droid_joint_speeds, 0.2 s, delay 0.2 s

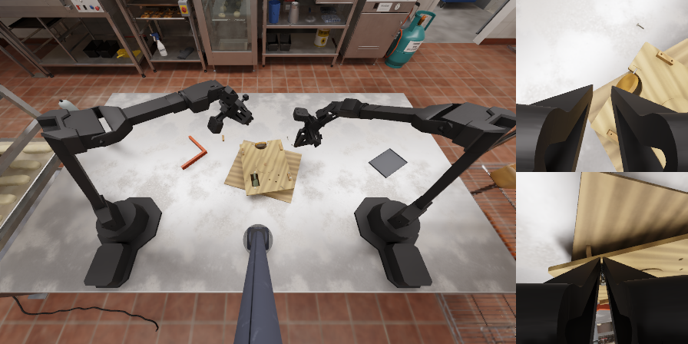R joints 31 15 107 41 53 99, 373 -160 837, -10 55 -83, -99 -1 12, 2. L joints 49 21 77 1 51 -1, 426 41 924, 32 -39 -86, -77 -64 0, 15. Head 0 60. Camera -93 0 1412, 50 0 -87, 0 -100 0

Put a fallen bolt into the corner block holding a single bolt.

[0.00, 0.18, -0.21, 0.62, -0.05, -0.78, 1.00, 0.19, 0.31, -0.35, 0.00, -0.19, 0.02, 0.77, 0.00, 0.00]
